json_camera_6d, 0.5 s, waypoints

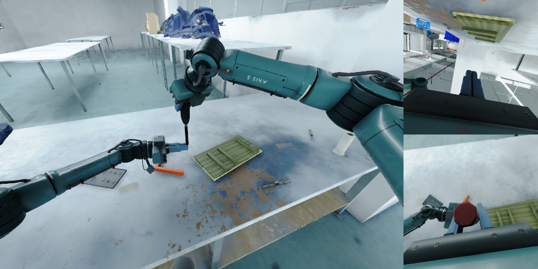R -62 -95 506, -37 32 87, 83 -32 46, 30. L -66 47 591, 96 -6 28, -27 -55 79, 1. Base. Camera 1277, 0 -82 -57
{"right": {"position": [-0.062, -0.095, 0.506], "rotation": [-0.430, -0.890, 0.148, 0.825, -0.322, 0.464], "gripper": 0.030}, "left": {"position": [-0.066, 0.047, 0.591], "rotation": [-0.104, 0.833, 0.543, -0.268, -0.549, 0.792], "gripper": 0.001}, "base": [0.000, 0.000, 0.000]}

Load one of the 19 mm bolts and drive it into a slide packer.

{"right": {"position": [-0.061, -0.094, 0.508], "rotation": [-0.430, -0.891, 0.147, 0.825, -0.322, 0.463], "gripper": 0.000}, "left": {"position": [-0.068, 0.049, 0.592], "rotation": [-0.104, 0.833, 0.543, -0.268, -0.549, 0.792], "gripper": 0.009}, "base": [0.000, 0.000, 0.000]}
